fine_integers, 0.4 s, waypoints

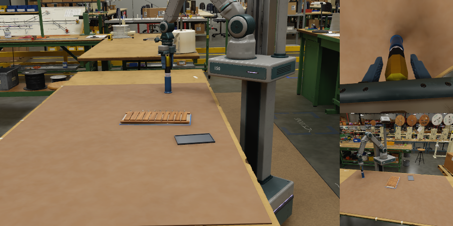R 99 -462 162, 0 0 -100, -100 0 0, 56. Base. Camera 1824 1027 547, -73 -62 -28, -65 76 -2
9884,-46218,16243,22237,-22160,70,5638,0,0,0

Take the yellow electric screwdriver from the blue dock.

9883,-46205,16089,22233,-22158,89,5638,-3,-2,-2
